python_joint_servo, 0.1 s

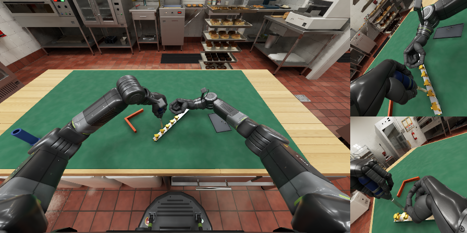R joints 62 19 -64 52 135 -63 -14, 533 22 117, -61 72 -33, 76 65 0, 0, tips 17 43 107, 19 51 108, 7 45 64, -10 43 57, -22 41 52. L joints 61 32 -52 111 49 -84 32, 493 73 165, -1 -1 -100, -87 50 0, 24, tips 18 -26 124, 24 -64 125, 5 -65 125, -10 -43 56, -22 -42 50. Torso joints 262. Base. Head 0 46. Camera 107 1 588, 65 0 -76, 0 -100 0
right.servo_j([1.082, 0.337, -1.118, 0.902, 2.364, -1.094, -0.236])
right.gripper.move(0.000)
right.move_thumb(0.017, 0.043, 0.107)
right.move_index(0.019, 0.051, 0.108)
right.move_middle(0.007, 0.045, 0.064)
right.move_ring(-0.010, 0.043, 0.057)
right.move_little(-0.022, 0.041, 0.052)
left.servo_j([1.065, 0.555, -0.912, 1.944, 0.850, -1.472, 0.561])
left.gripper.move(0.024)
left.move_thumb(0.018, -0.026, 0.124)
left.move_index(0.024, -0.064, 0.125)
left.move_middle(0.005, -0.065, 0.125)
left.move_ring(-0.010, -0.043, 0.056)
left.move_little(-0.022, -0.042, 0.050)
torso.move(0.262)
base.move(0.000, 0.000, 0.000)
head.move(0.000, 0.797)

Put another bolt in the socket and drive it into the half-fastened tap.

right.servo_j([1.070, 0.335, -1.121, 0.937, 2.358, -1.067, -0.207])
right.move_thumb(0.020, 0.057, 0.097)
right.move_index(0.022, 0.038, 0.098)
right.move_ring(-0.011, 0.043, 0.056)
right.move_little(-0.021, 0.041, 0.052)
left.servo_j([1.067, 0.555, -0.911, 1.944, 0.852, -1.474, 0.561])
left.gripper.move(0.009)
left.move_thumb(0.018, -0.059, 0.111)
left.move_index(0.022, -0.050, 0.120)
left.move_middle(0.005, -0.047, 0.116)
